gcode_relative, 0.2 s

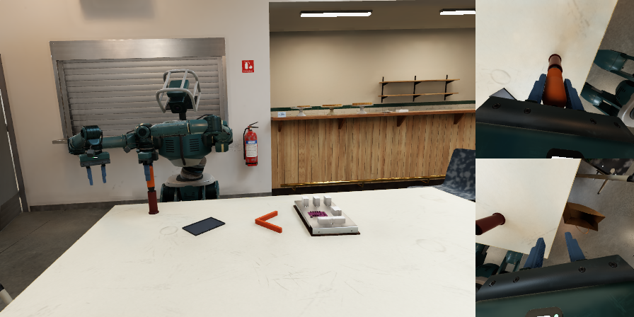R 419 -328 183, 0 1 -100, 50 -86 -1, 40. L 352 -126 174, 0 0 -100, -100 6 0, 34. Base. Camera 1606 214 467, -98 5 -18, 6 100 -4

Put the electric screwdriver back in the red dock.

T2 G91 G1 X0.3 Y-0.3 Z-5.5 A0.0 B0.0 C0.0 S0.4
